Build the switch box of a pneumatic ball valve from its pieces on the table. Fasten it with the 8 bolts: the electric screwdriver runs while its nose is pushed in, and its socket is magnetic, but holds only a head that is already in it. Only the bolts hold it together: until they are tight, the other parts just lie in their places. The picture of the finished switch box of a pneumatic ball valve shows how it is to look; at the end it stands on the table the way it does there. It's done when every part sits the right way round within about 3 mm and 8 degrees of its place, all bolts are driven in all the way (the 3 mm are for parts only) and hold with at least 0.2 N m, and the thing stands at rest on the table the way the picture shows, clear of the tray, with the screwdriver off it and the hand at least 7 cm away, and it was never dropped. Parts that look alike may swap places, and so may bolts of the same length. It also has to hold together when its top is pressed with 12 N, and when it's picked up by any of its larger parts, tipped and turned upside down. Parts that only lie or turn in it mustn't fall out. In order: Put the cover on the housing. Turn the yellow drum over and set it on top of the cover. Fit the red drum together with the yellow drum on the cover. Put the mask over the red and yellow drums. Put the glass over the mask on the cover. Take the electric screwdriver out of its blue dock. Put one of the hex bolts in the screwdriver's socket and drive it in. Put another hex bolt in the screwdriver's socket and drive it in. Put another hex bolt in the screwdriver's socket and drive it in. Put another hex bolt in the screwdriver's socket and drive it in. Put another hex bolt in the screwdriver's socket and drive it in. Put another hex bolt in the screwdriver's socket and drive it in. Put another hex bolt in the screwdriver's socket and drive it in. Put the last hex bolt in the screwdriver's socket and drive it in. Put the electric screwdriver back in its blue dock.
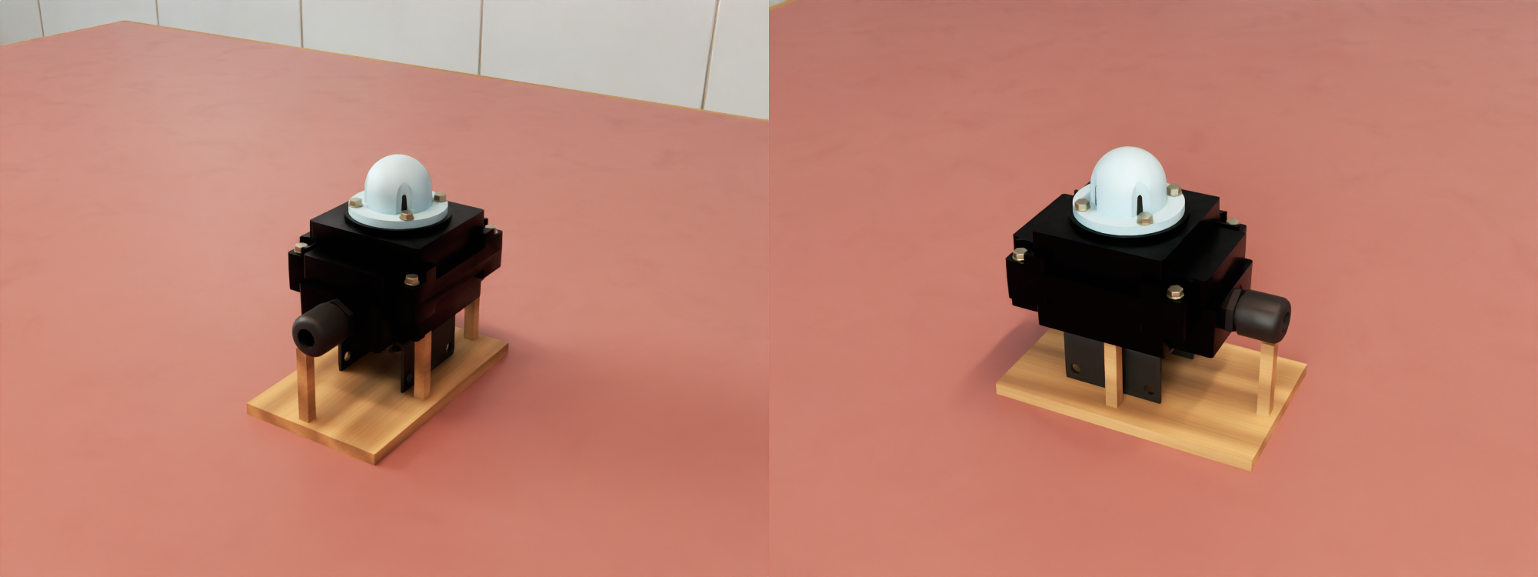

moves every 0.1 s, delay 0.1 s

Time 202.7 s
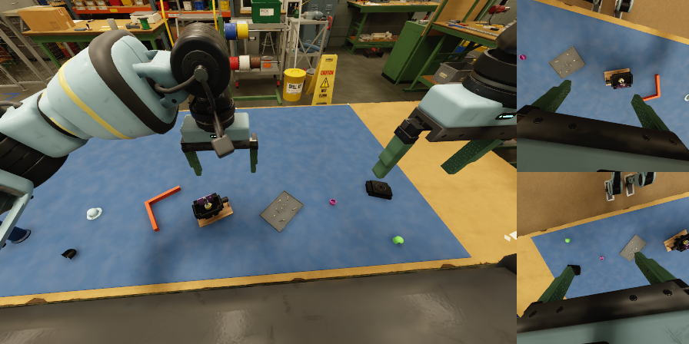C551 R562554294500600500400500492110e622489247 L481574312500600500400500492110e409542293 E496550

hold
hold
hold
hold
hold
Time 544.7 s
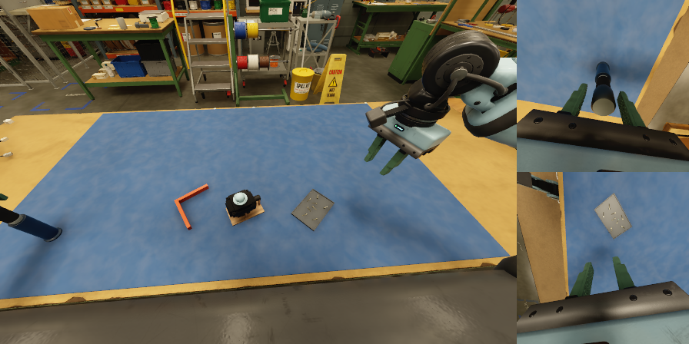C551 R570577318500600500458500591036e629541274 L327602300500600500508500400056e355547229 E496550

hold
hold
L500499500500500500460
L500500500500500500460
L500500500500500500460
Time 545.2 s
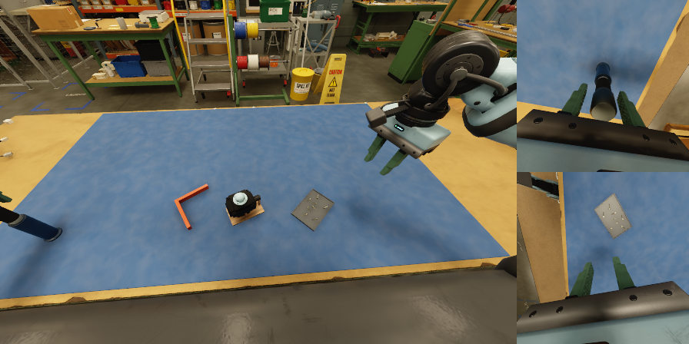C551 R570577318500600500458500591036e629541274 L327604300500600500508500400049e355547229 E496550

L500500500500500500465
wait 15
L500499500
L500496500e500495500
L500491500
L500482499
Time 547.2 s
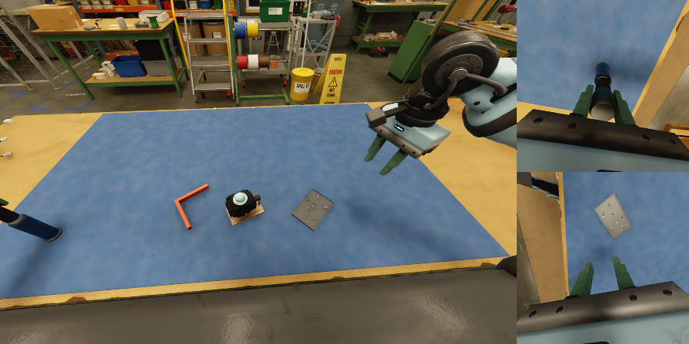C551 R570578319500600500458500591036e630541274 L327604301500600500508500400035e355547229 E496550

L500474499
L500466500
L500464500
L500463500
L500463500
